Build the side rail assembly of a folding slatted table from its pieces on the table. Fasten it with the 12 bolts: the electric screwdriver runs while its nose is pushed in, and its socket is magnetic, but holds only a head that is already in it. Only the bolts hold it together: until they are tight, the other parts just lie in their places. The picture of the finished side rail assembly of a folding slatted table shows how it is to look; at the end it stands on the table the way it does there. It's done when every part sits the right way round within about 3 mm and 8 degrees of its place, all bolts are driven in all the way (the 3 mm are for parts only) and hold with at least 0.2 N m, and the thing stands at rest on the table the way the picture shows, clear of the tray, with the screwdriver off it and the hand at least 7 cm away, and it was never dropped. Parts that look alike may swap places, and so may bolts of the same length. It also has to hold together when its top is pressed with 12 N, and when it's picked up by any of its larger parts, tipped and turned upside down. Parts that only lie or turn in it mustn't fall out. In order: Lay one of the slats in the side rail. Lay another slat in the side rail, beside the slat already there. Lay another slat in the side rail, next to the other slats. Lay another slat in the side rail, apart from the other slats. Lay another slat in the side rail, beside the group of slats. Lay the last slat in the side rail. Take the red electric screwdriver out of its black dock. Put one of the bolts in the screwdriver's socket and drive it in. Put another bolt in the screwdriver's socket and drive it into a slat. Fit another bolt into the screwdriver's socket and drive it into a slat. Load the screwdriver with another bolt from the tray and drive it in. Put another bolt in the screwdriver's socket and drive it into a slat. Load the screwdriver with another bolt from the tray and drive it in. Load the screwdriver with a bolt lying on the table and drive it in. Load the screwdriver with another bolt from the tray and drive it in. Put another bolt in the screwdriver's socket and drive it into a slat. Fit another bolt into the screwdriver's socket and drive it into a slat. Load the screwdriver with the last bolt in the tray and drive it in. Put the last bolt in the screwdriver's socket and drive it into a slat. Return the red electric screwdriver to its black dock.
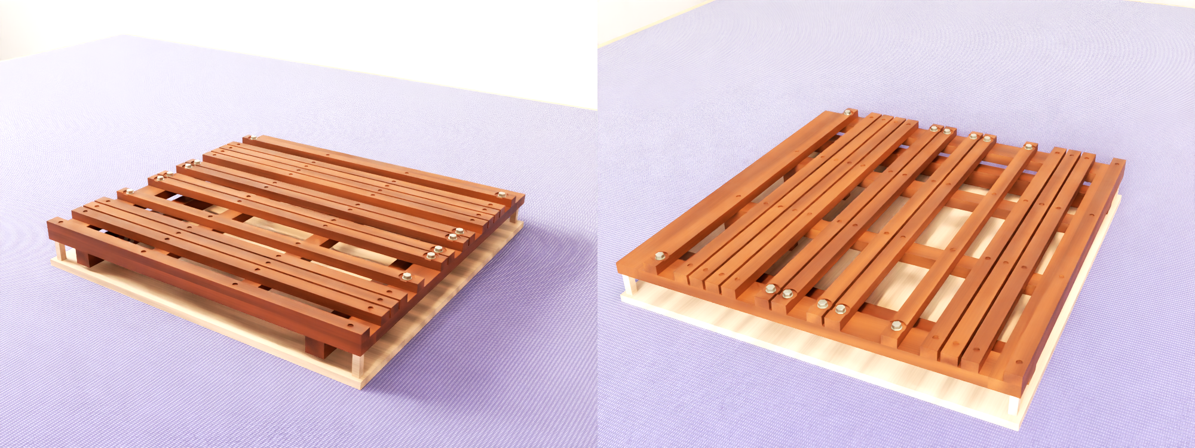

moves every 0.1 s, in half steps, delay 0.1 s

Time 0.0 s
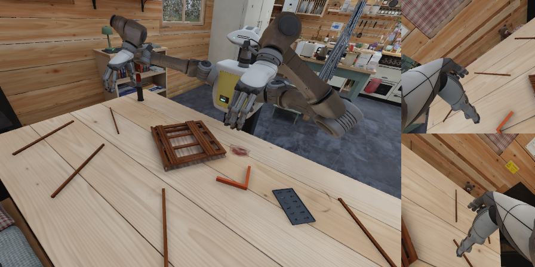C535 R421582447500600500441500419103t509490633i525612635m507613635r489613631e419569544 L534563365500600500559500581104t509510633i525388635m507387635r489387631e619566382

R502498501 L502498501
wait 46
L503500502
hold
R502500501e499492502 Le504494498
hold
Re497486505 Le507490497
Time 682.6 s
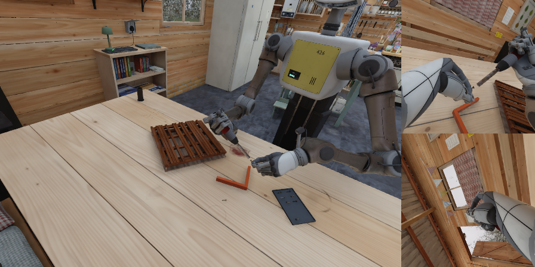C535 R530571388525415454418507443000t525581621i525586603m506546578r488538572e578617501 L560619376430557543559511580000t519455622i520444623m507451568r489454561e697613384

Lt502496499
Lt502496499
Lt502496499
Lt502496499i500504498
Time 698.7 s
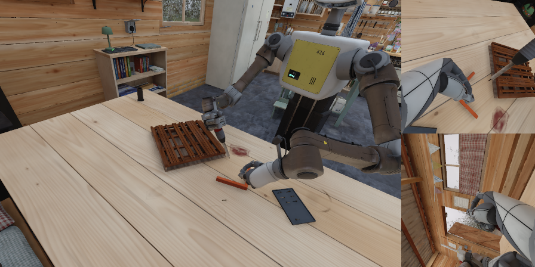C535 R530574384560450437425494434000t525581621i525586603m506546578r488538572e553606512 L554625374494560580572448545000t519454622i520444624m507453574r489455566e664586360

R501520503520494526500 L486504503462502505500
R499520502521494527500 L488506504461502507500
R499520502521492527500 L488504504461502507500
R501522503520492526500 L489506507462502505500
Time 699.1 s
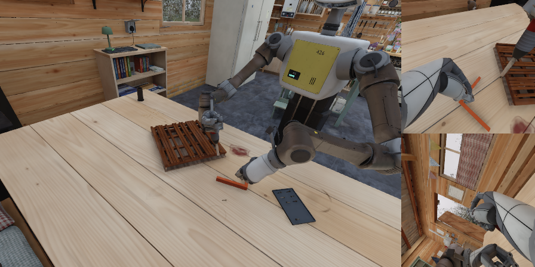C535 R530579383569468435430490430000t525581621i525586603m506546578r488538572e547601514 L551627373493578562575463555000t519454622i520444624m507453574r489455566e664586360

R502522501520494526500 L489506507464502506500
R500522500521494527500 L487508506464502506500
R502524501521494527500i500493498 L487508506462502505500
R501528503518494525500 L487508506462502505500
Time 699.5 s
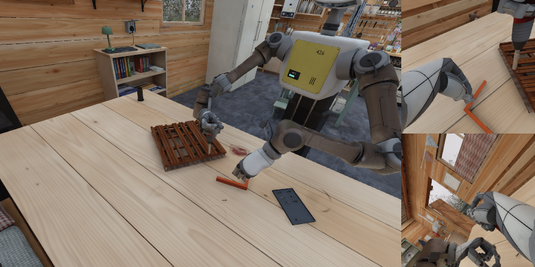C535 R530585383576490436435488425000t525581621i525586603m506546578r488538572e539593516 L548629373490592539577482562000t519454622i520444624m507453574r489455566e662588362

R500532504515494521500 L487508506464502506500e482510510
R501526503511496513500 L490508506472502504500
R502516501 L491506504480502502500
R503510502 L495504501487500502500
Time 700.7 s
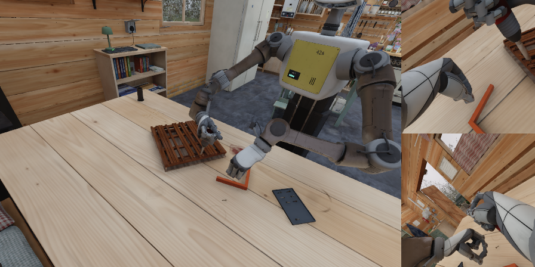C535 R531596383579508439440488421000t525582621i525585603m506546578r488538572e536590516 L544632372487599508578505562000t519454622i520444624m507453574r489455566e657591365

hold
hold
hold
hold
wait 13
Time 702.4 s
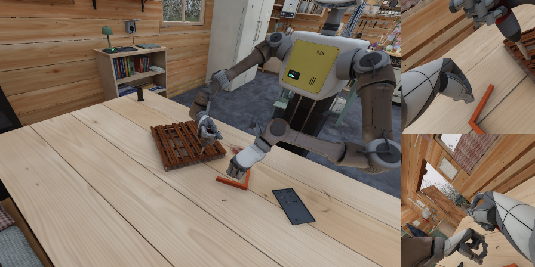C535 R531596383579508439440488421000t525582621i525585603m506546578r488538572e536590516 L544632372487599508578505562000t519454622i520444624m507453574r489455566e657591365

hold
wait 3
R501500503
R501502503
R502502501
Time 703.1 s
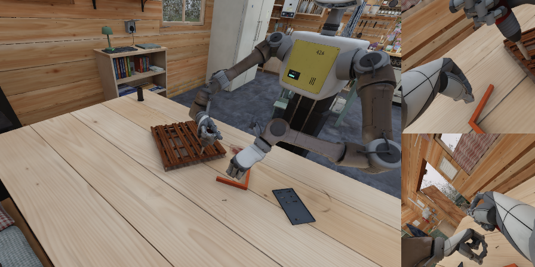C535 R530596383579508439440488421000t525582621i525585603m506546578r488538572e536590516 L544632372487599508578505562000t519454622i520444624m507453574r489455566e657591365

R502500501
R502500504
R502500504
R501500503
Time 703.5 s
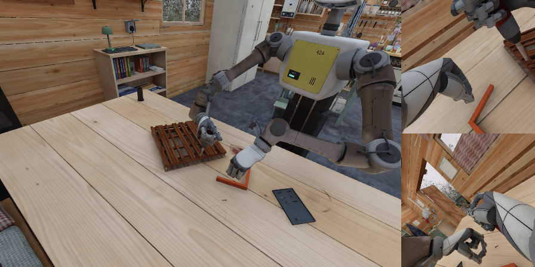C535 R531597383579508439440488421000t525582621i525585603m506546578r488538572e537590516 L544632372487599508578505562000t519454622i520444624m507453574r489455566e657591365

R501500503
hold
R501498505
hold
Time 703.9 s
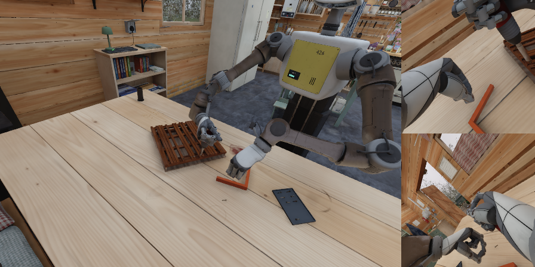C535 R531597383579508439440488421000t525582621i525585603m506546578r488538572e537591516 L544632372487599508578505562000t519454622i520444624m507453574r489455566e657591365

R500498507499500502500
R500494512496500500500
R499488521489500498500
R498482531482500499500
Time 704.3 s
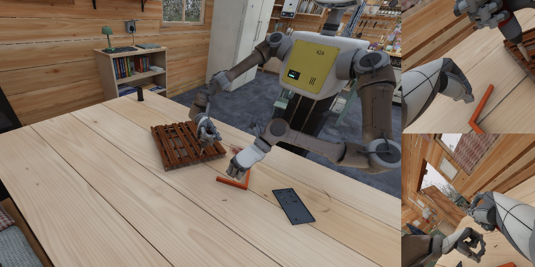C535 R530597385579506439440486421000t525582621i525585603m506546578r488538572e538593517 L544632372487599508578505562000t519454622i520444624m507453574r489455566e657591365

R494478541476500497500
R492480544475500495500e531538507
R494484545475500495500
R495486544474498496500 L502498501
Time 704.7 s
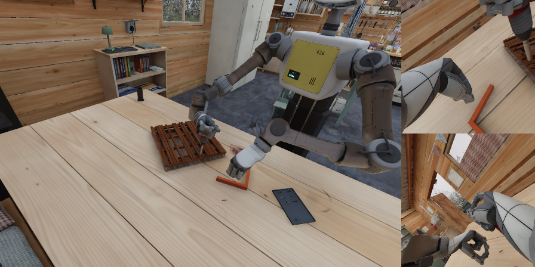C535 R528593393579494439439475425000t525582621i525585603m506546578r488538572e545601520 L544632372487599508578505562000t519454622i520444624m507453574r489455566e657591365

R495490544476498497500
R495492539479500497500
R497494533484500495500
R498496522488498497500
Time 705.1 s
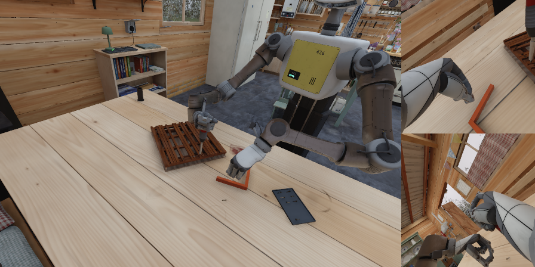C535 R527591401578482440438465430000t525582621i525585603m506546578r488538572e551608521 L544632372487599508578505562000t519454622i520444624m507453574r489455566e657591365

R499498513
hold
R502498504500500500500
R503496502
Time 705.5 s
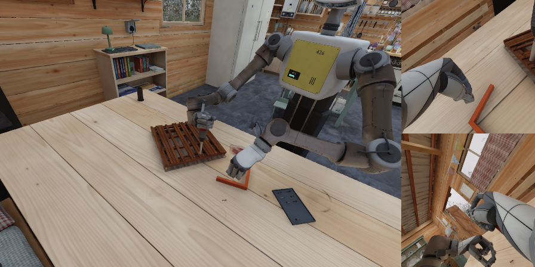C535 R526591403578478442438463431000t525582621i525585603m506546578r488538572e552608521 L544632372487599508578505562000t519454622i520444624m507453574r489455566e657591365

hold
R502496501
hold
hold
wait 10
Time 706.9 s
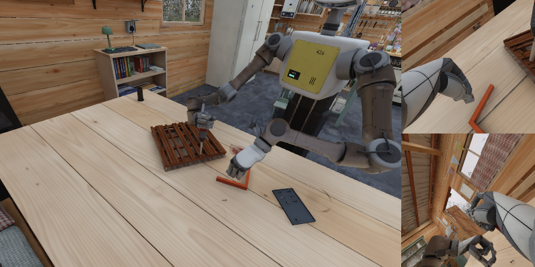C535 R526591403578478442438463431000t525582621i525585603m506546578r488538572e552608521 L544632372487599508578505562000t519454622i520444624m507453574r489455566e657591365

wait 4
R503500502
R503504502
R501506503
R501506503
R501508503
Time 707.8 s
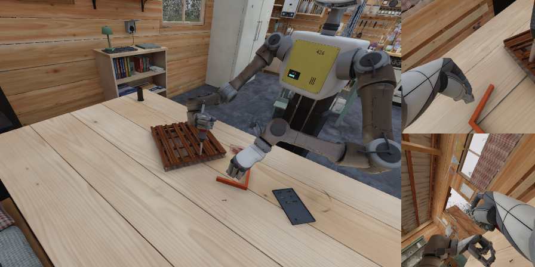C535 R527592403579478442438462431000t525582621i525585603m506546578r488538572e552608520 L544632372487599508578505562000t519454622i520444624m507453574r489455566e657591365

R501510503
hold
hold
hold
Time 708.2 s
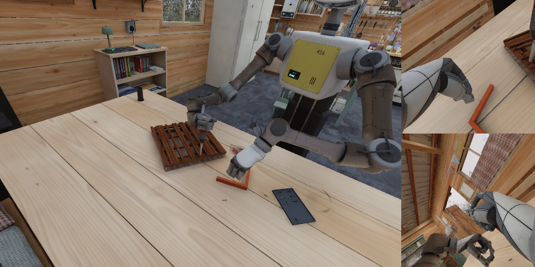C535 R527593403579479442439462431000t525582621i525585603m506546578r488538572e552608520 L544632372487599508578505562000t519454622i520444624m507453574r489455566e657591365

hold
hold
R499506502e525514478
hold
